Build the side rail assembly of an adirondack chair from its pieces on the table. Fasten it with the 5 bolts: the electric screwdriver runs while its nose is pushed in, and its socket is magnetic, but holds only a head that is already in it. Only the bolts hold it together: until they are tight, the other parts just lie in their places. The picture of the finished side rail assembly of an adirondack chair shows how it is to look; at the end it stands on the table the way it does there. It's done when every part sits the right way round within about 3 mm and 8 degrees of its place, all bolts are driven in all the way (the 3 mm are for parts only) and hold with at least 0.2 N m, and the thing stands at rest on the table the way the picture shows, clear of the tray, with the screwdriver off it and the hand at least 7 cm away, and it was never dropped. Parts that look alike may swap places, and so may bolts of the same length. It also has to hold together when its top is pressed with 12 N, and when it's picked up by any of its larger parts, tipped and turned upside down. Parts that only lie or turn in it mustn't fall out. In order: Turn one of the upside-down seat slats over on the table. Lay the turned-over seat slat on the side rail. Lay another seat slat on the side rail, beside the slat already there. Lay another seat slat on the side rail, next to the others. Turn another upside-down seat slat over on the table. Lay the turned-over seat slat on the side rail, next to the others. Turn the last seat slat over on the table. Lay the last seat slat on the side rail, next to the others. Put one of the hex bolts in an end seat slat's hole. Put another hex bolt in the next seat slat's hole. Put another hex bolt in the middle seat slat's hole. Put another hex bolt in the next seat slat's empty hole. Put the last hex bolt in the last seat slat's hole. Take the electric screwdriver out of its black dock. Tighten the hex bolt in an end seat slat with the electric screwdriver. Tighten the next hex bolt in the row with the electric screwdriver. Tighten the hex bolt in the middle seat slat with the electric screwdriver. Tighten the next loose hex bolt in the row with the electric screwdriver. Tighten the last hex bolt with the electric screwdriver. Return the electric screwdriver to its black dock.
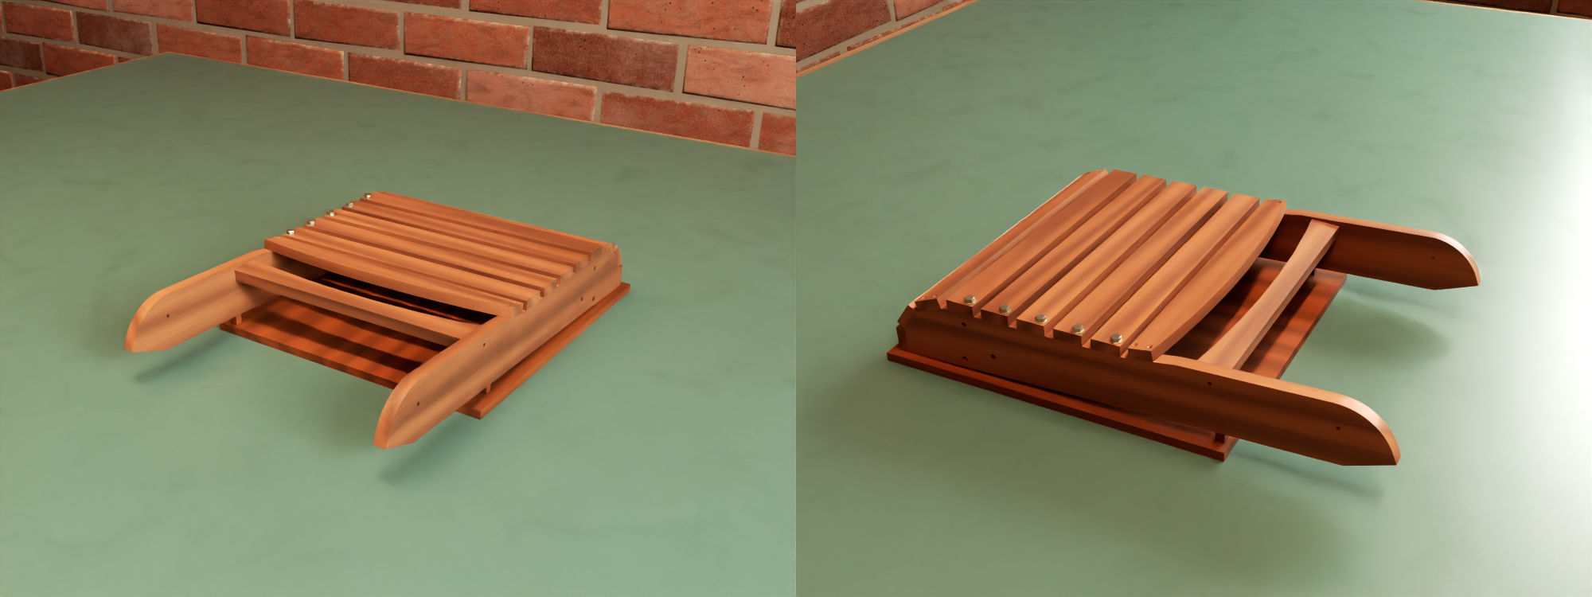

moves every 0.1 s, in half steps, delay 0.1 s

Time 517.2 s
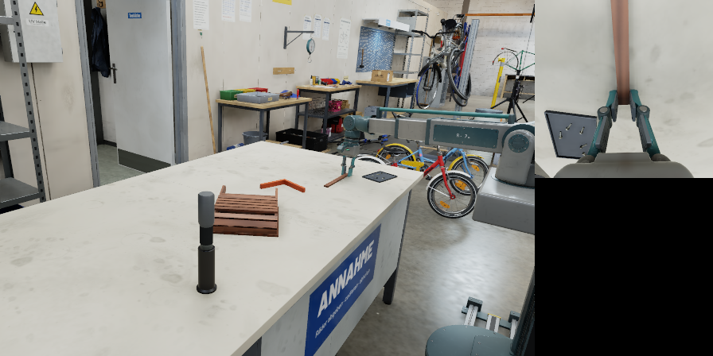C518 R596626677498600497420500561018e613568659

R498506499505500496515
R500502500503500500511
hold
R500500500500500500500
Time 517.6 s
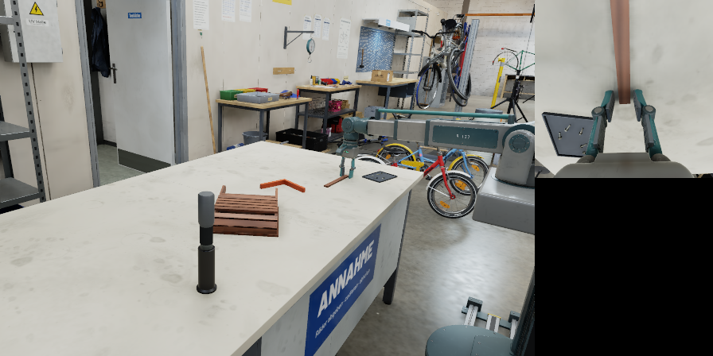C518 R596627677499600499420500560029e612568658

hold
hold
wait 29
R500494500
R500482497
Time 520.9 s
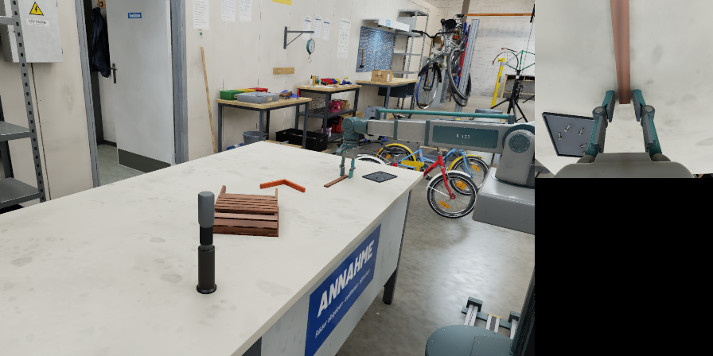C518 R596627677499600499420500560029e612568658

R491474489
R476476468
R459484447
R446492428
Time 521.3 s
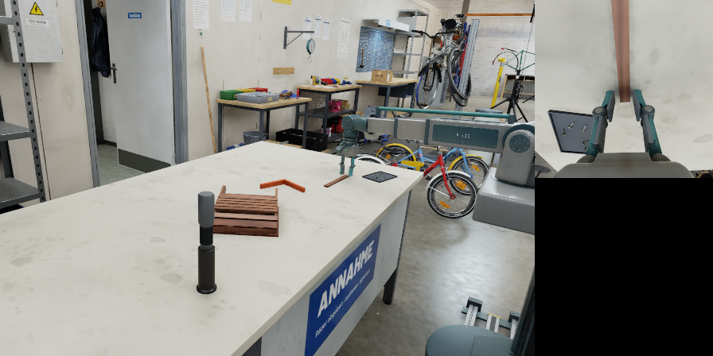C518 R594624674499600499420500561029e610565654

R442496423500498500500
R445500429
R458508446
R473520466
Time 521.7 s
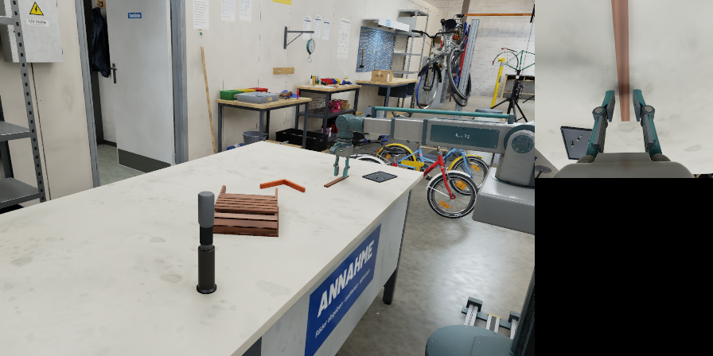C518 R585623663499600499420500560029e602565644

R487526481
hold
R498510496
hold
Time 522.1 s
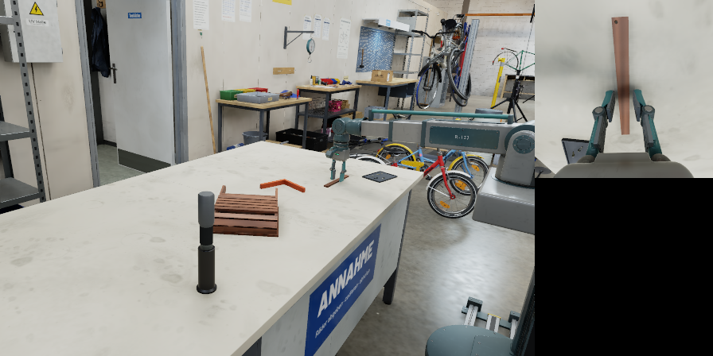C518 R582626659499600499420500560029e601568642

hold
R500500500500500500497
hold
R500500500500500500493
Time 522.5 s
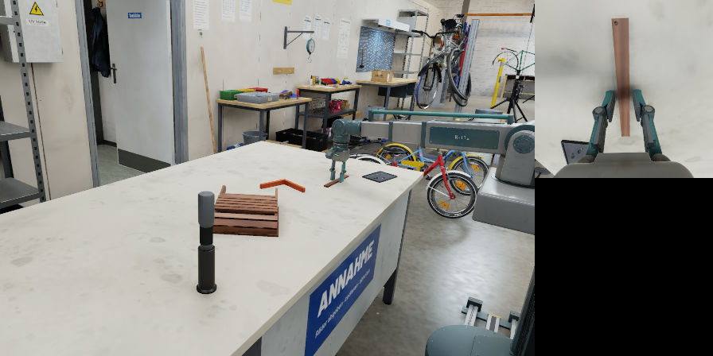C518 R582627659499600499420500560026e601568642

hold
R500500500500500500492
hold
hold
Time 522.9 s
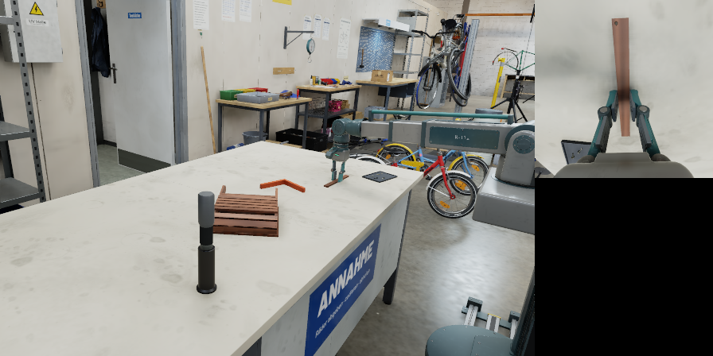C518 R582627659499600499420500560018e601568642

hold
R500500500500500500496
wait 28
R500498500
R500480497
R496456492500496500500
R480434473500486500500
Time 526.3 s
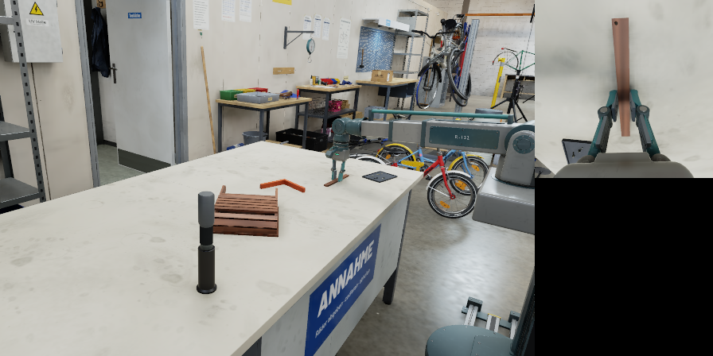C518 R582624659499600499420500559018e601565642

R462422449500472500500
R444428424501460498500
R434440410501452498500
R427456399500448500500
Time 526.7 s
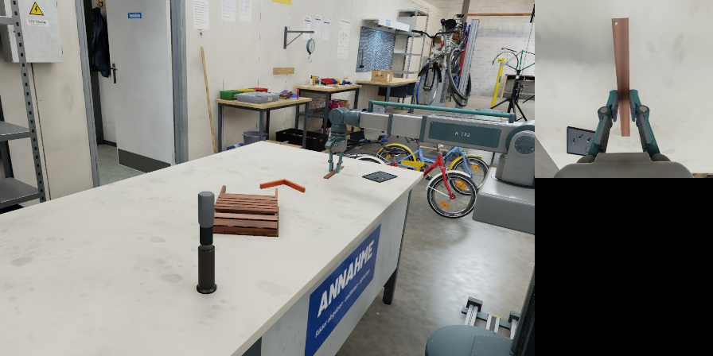C518 R574612648500600500410500543018e594555632

R423468397500446500500
R423478394498444499500
R421484393498444499500
R422488392498444499500
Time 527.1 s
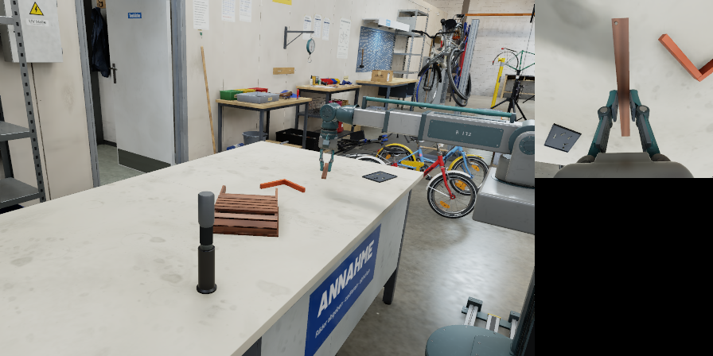C518 R561608631500600500401501512018e583552618

R422494392500444500500
R421498390500444500500
R421500390500444500500
R419500392500444500500
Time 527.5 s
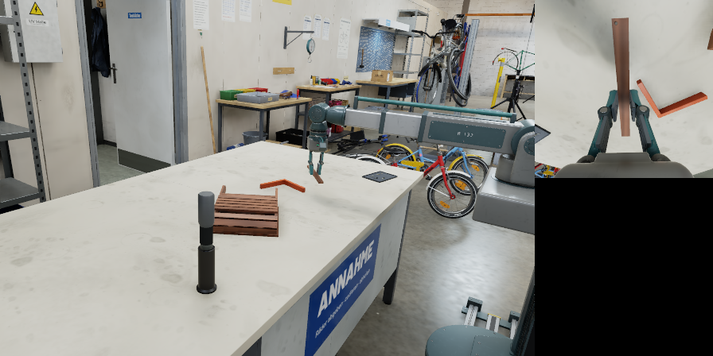C518 R548607613501600500402501480018e571551602

R419500392500444500500
R419500392500444500500
R419500392498444499500
R419498392498446499500
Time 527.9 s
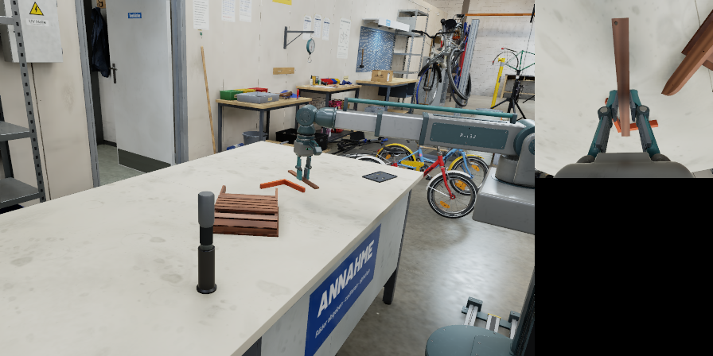C518 R535607596501600501413501450018e559551587

R419500392501446498500
R418500391501446498500
R419500389500446500500
R419500389498446499500
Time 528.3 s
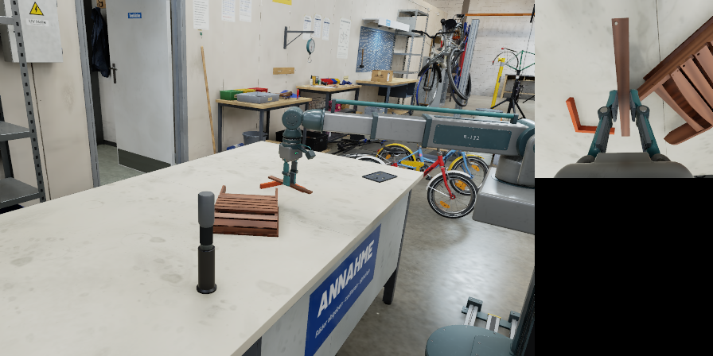C518 R523607580502600502430503428018e549551576

R419500389498446499500
R418500391500446500500
R418500391500446500500
R418500391500448500500
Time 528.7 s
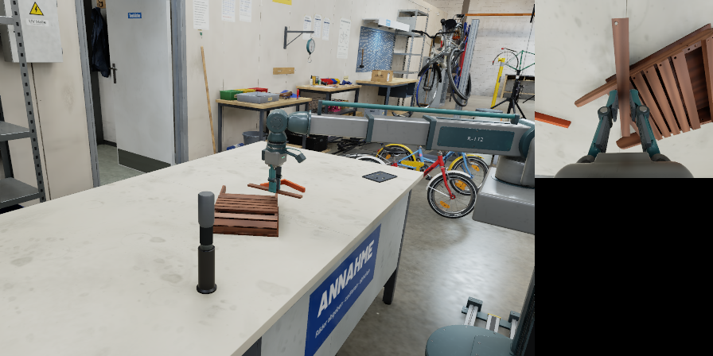C518 R508607560502600502459503409018e532551556

R421500390501448498500
R424502393501452498500
R428504398500456500500
R438508415500466500500
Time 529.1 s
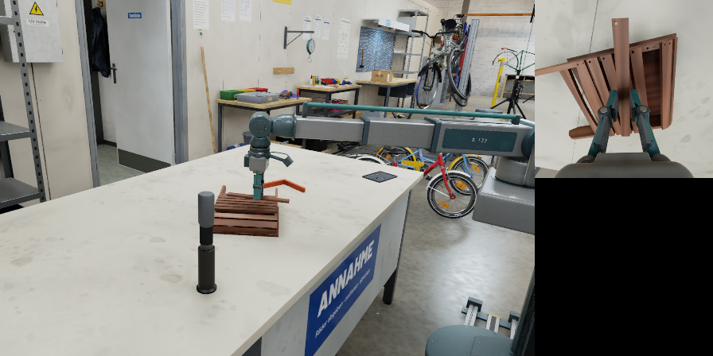C518 R495607542502600503486504401018e519551540

R449510430500476500500
R466520454500486500500
R483530476
R494528491
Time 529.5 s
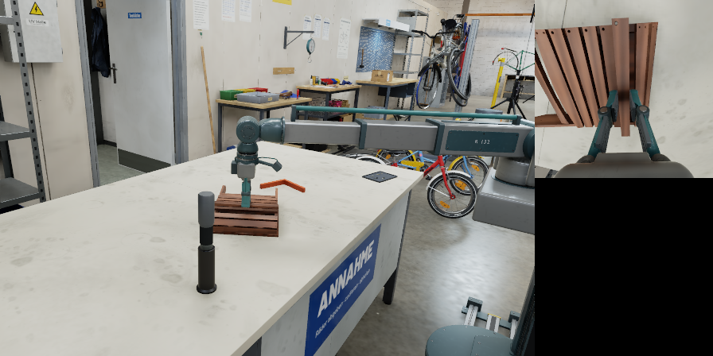C518 R488610533501600504497504400018e513554532

hold
hold
hold
hold
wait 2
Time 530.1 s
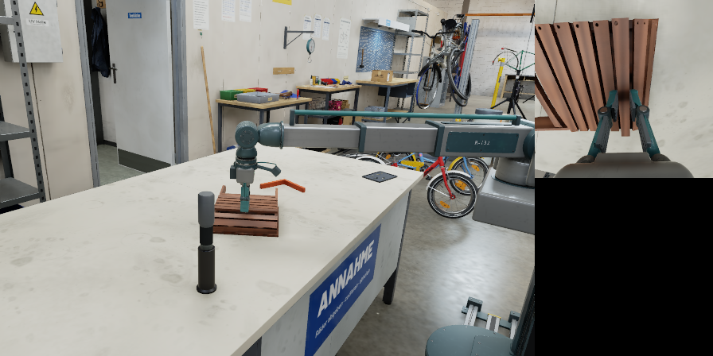C518 R488612533501600504497504400018e513556532

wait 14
R500504500
R500506500498500499500
R500508500
R500508500
R500506500
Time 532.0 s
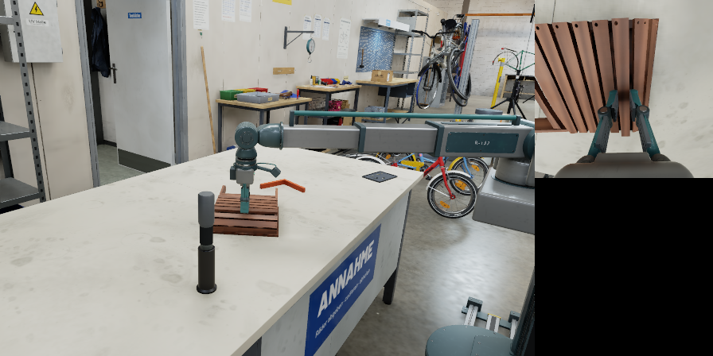C518 R488613533502600503497503400018e512557532

R500504500
hold
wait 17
R500500500500500500515
R500500500500500500506
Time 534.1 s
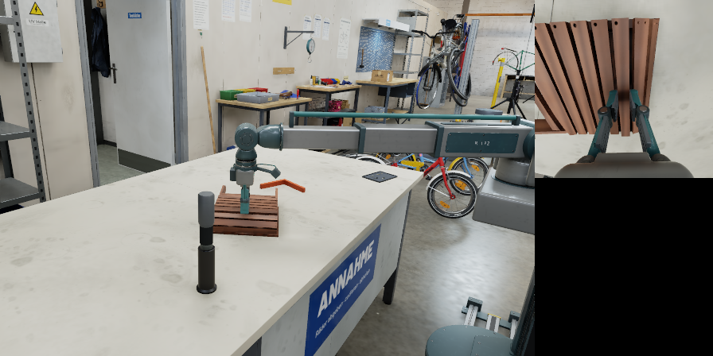C518 R488614533502600503497503400018e512557532

hold
hold
hold
hold
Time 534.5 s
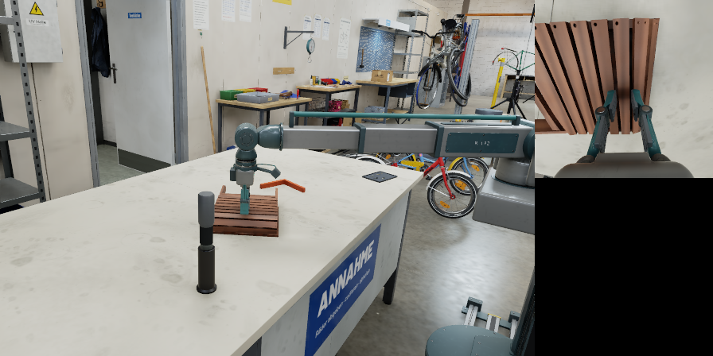C518 R488614533502600503497503400024e512557532

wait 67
R500492500
R503476502500502500500
R516464516497510500497
R538460536493522500500
R561466560490536500496
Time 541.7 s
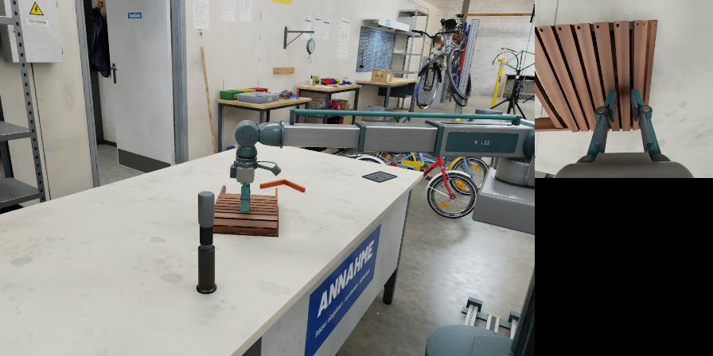C518 R489610534502600502494502400024e515553535

R578472577486546500500
R589480585486552500500
R595486591484556498500
R596492592483556500497
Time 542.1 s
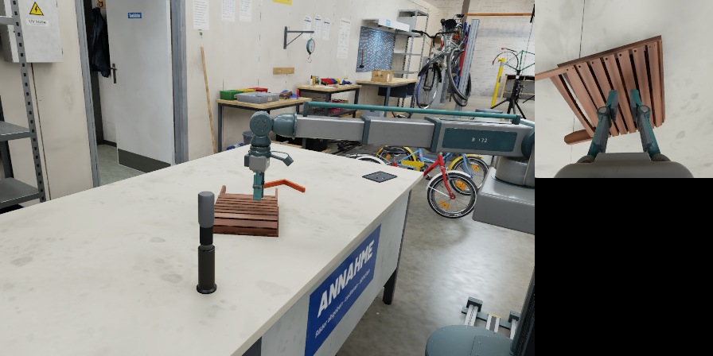C518 R502605546501600494469495405020e529549551

R596496592483556500500
R595498594483556500500
R595500594484556498500
R595500594484558498500
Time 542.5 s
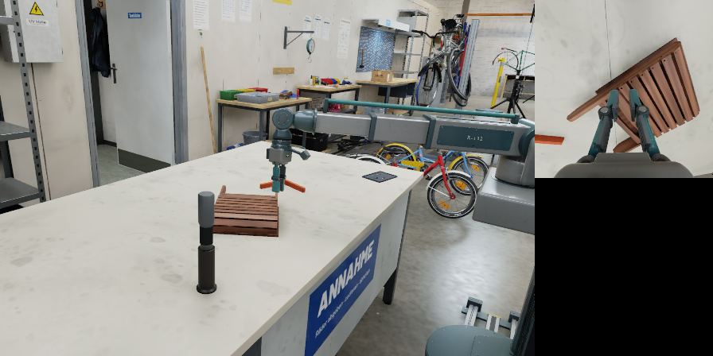C518 R518605562498599484440486421017e547550568

R594500593483558500500
R594500593483556500503
R595500591481556499500
R595500591481556499500
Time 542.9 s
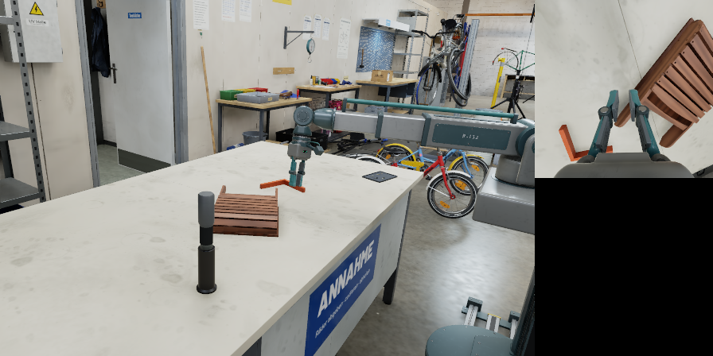C518 R533605577491597476418479446020e565551585

R595500591481556499496
R596500592483556500500
R595500594483556500500
R595500594483556500500
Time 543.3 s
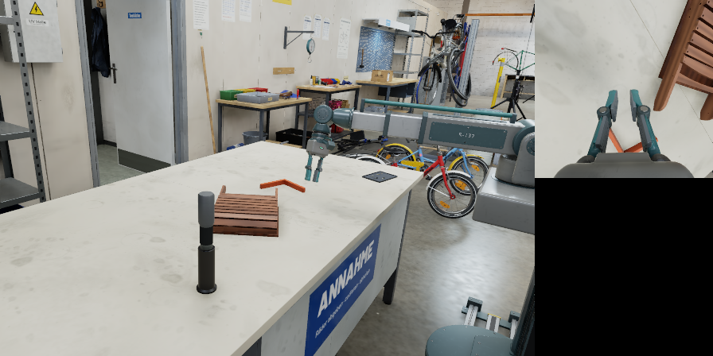C518 R549605592483594470406475478015e585552600

R594500596480556501500
R594500596480556501500
R593500594482556502500
R594500593482556502500
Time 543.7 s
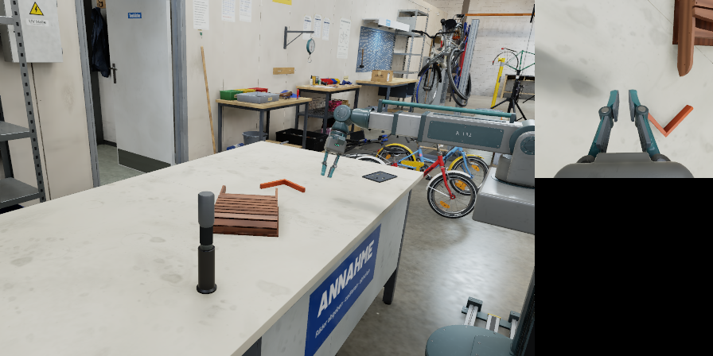C518 R565604608472590467404474512015e604554614

R594500593482554502500
R595498594479554502500
R595498594479554502500
R595498594479554502500
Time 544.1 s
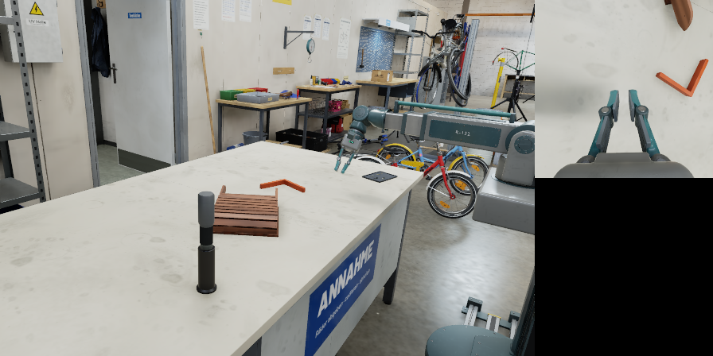C518 R581604623460586467413476544015e624556625

R594498596480554503500
R596500597479552505500
R596500597479552505500
R596504597479552505500
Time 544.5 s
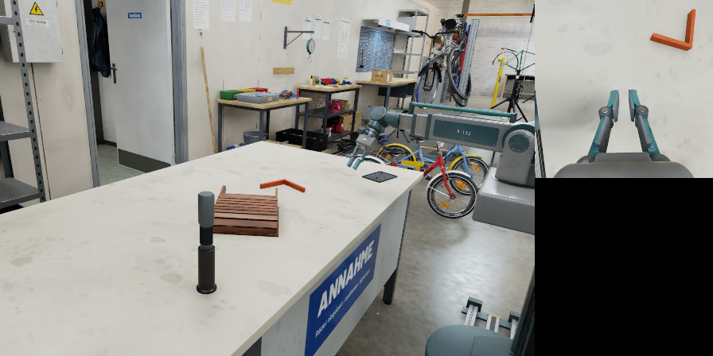C518 R596604639448581471432481570015e642558636

R596510597479552505500
R596516597478550507500
R595522598478550507500
R593532597480548508500
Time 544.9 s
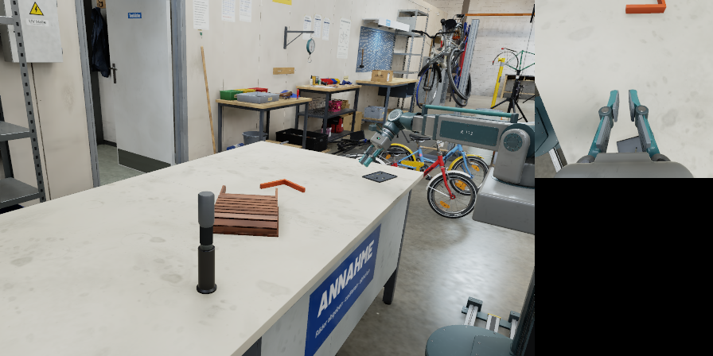C518 R612605655438575478456490589015e660562646

R591542593481544506500
R582554582484536506500
R567566564489526505500
R547570545493516503500
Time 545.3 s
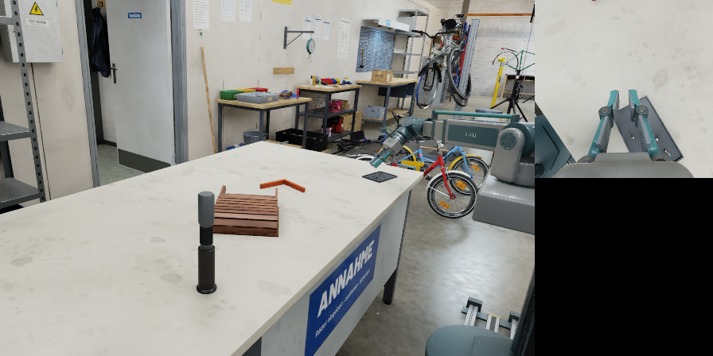C518 R627613670431570486478499598015e674571655

R526564526
R510548510
hold
R500512500501500498500
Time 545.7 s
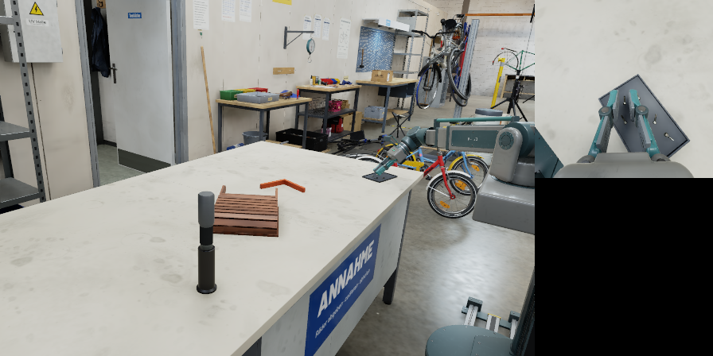C518 R631622674429569488483501599015e677578657

R500502500
hold
hold
hold
hold
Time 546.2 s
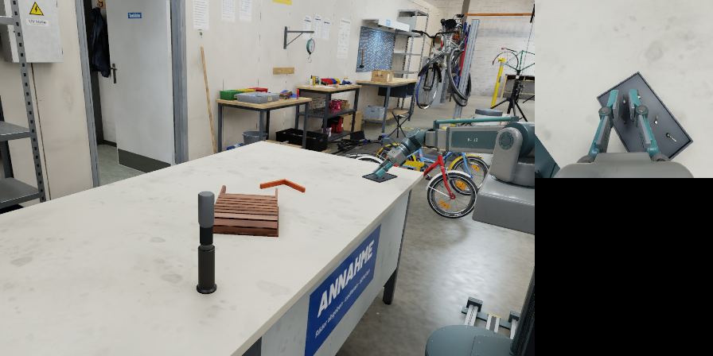C518 R631623674429570488483500599015e677578657

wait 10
R500502500
R500504500502496501500
R499508502500492503500
R497512500
R497514500
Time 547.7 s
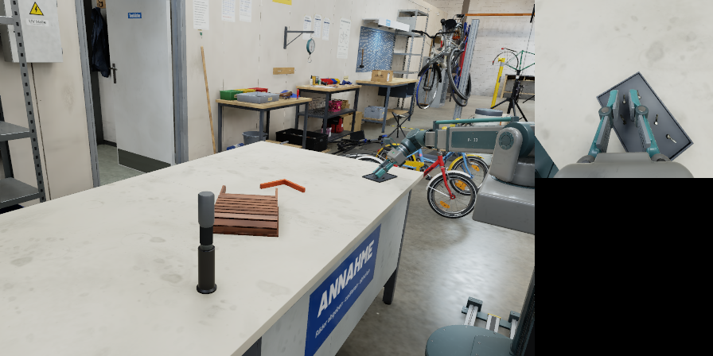C518 R631624674429569486480500598015e677579658

R500512500
R500508500
hold
R500502500
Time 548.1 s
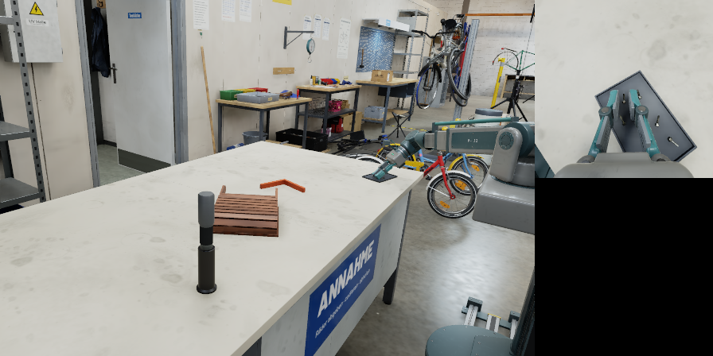C518 R631626674429569486480500598015e677581659

R500502500500500500491
hold
hold
hold
hold
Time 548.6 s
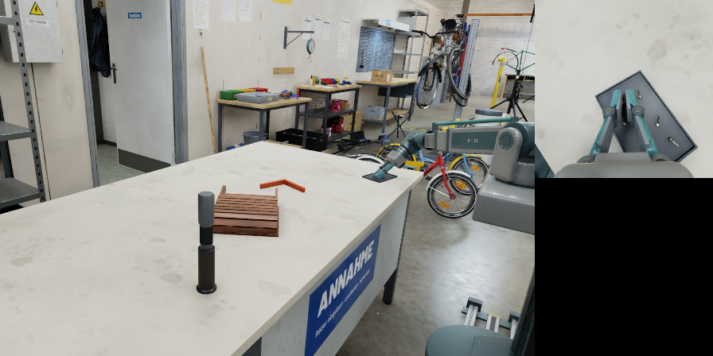C518 R631626674429569485480500598006e677581658

hold
R500502500500500500497
hold
hold
hold
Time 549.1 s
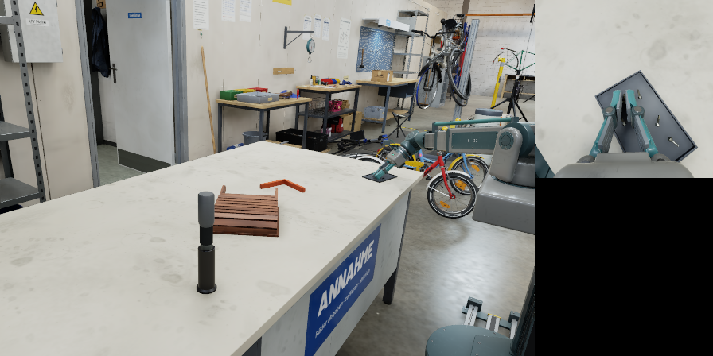C518 R631626674429569485480500598006e677581659

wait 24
R498494499
R497472498503498500500
R486446488507494497500
R468430465515482496500
R447426443526468494500
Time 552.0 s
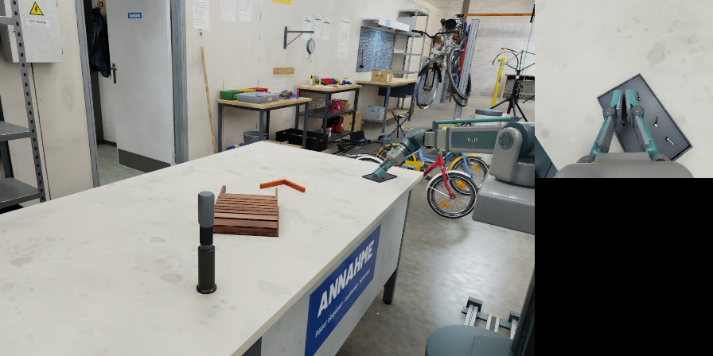C518 R630621673430570486478498598006e675575657

R428436425535458493500
R419448416537452492500
R414460410539448493500
R412470409541446494500
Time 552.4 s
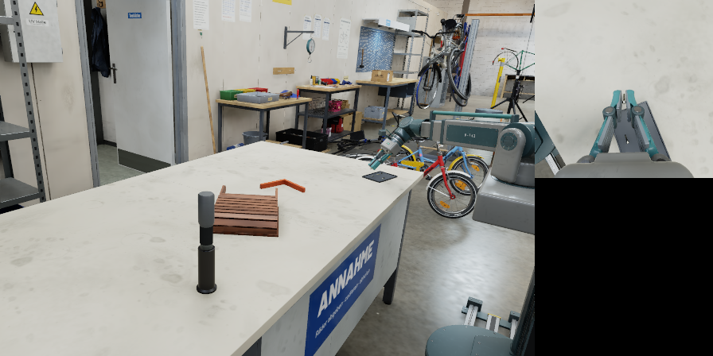C518 R620611663436575484459484590006e665566649

R412478406539444496500
R412484406541444497500
R414490407541444497500
R412494409541444497500
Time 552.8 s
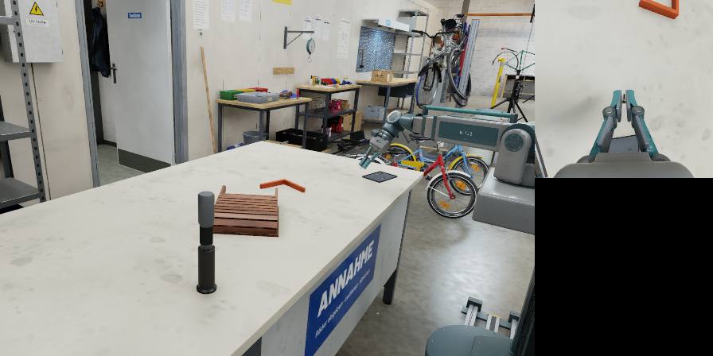C518 R604607646445582483430466563006e647559632

R412498409540444499500
R411500408539442500500
R412502406540442502500
R412502406540442502500
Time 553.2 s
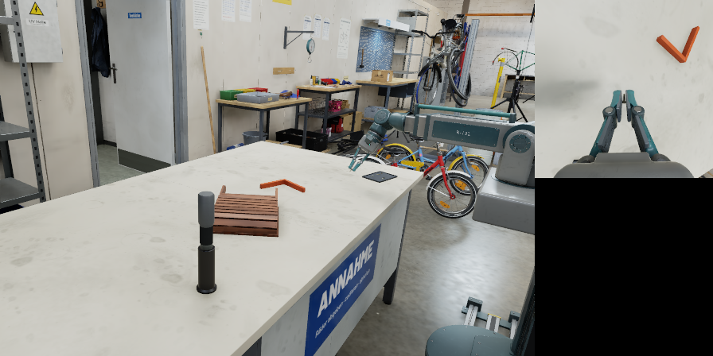C518 R589606631451586486415456528006e632557618

R411500408539442503500
R412498409539442503500
R411500411539442503500
R411500408538442505500
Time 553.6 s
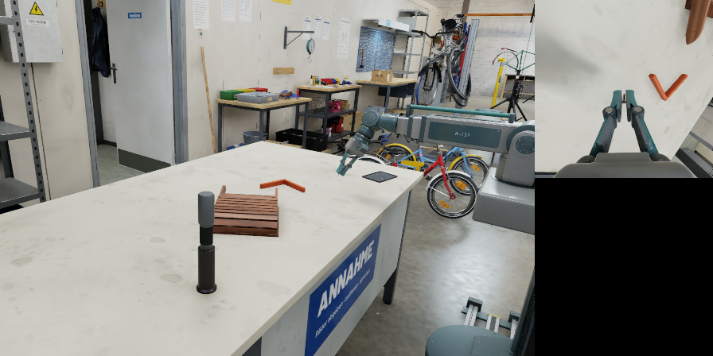C518 R574607616454588491413453488006e619556604

R411500408538442505500
R412500406538442505500
R411500408537442506500
R411500408537442506500
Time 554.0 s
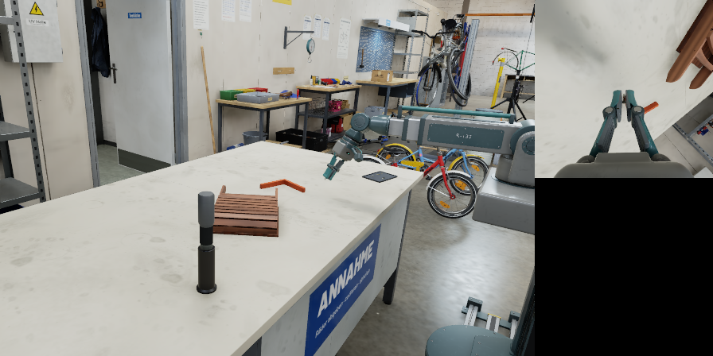C518 R560607601455589496424459450006e607556590

R410498410537442506500
R411498408537444509500
R409498407537444509500
R407498406537444509500
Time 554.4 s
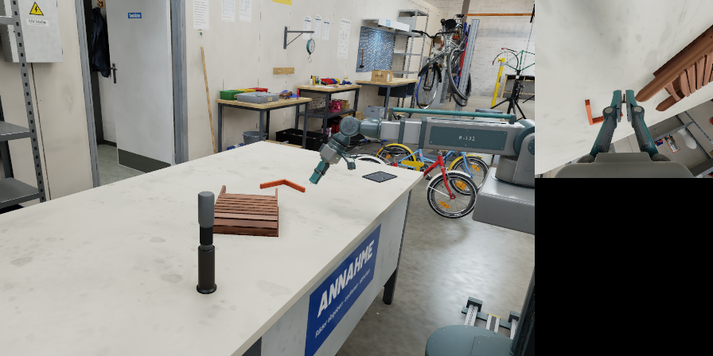C518 R545607586452588499447470421006e595557576

R406498404537444509500
R407500406535444510500
R411500408532448510500
R416504414529454511500
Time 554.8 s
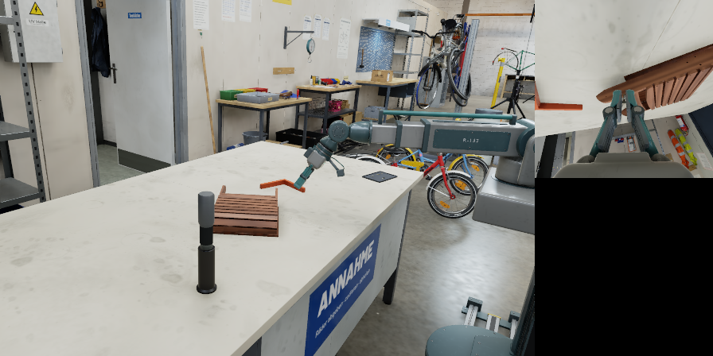C518 R529606570447585502477487404006e583558563

R430508426523466509500
R446514445515476506500
R468524465
R484530484
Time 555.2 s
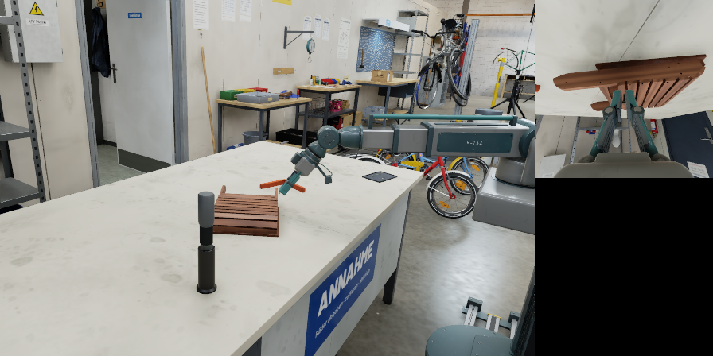C518 R518608559443582502496499400006e575561555

R496524495
hold
R500504500
hold
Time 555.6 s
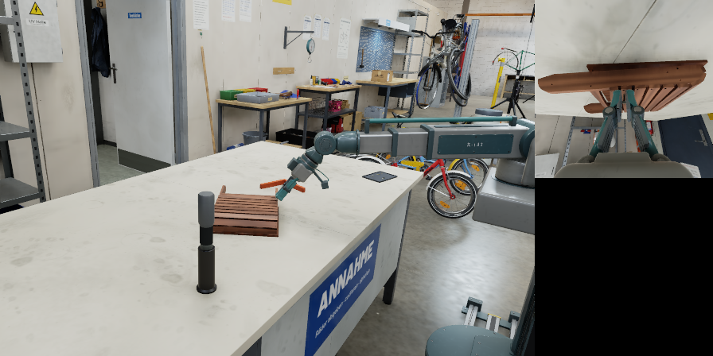C518 R517612558443582502497500400006e574564555

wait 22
R501502498503500500500
R501504498507502500500
R501506498510502500500
R500506500
